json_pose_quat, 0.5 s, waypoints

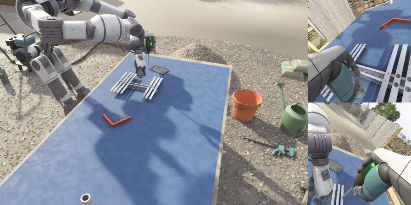R 745 -21 320, 9 17 -98, 35 92 19, 21, tips 22 35 153, 33 78 155, 9 77 154. L 661 18 70, -3 -11 -99, -74 67 -6, 0, tips 24 -44 133, 27 -73 135, 9 -55 93. Base. Camera 1231 -1426 968, -24 77 -59, 95 31 2
{"right": {"position": [0.745, -0.021, 0.320], "rotation": [0.027, 0.180, 0.979, 0.094], "gripper": 0.021, "thumb": [0.022, 0.035, 0.153], "index": [0.033, 0.078, 0.155], "middle": [0.009, 0.077, 0.154]}, "left": {"position": [0.661, 0.018, 0.070], "rotation": [0.035, 0.403, -0.913, 0.046], "gripper": 0.000, "thumb": [0.024, -0.044, 0.133], "index": [0.027, -0.073, 0.135], "middle": [0.009, -0.055, 0.093]}, "base": [0.000, 0.000, 0.000]}

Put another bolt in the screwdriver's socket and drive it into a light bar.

{"right": {"position": [0.743, -0.022, 0.328], "rotation": [0.026, 0.168, 0.981, 0.094], "gripper": 0.007, "thumb": [0.026, 0.065, 0.143], "index": [0.030, 0.058, 0.147], "middle": [0.009, 0.067, 0.151]}, "left": {"position": [0.674, 0.075, 0.060], "rotation": [0.002, 0.136, -0.988, -0.076], "gripper": 0.001, "thumb": [0.024, -0.044, 0.134], "index": [0.028, -0.072, 0.135]}}
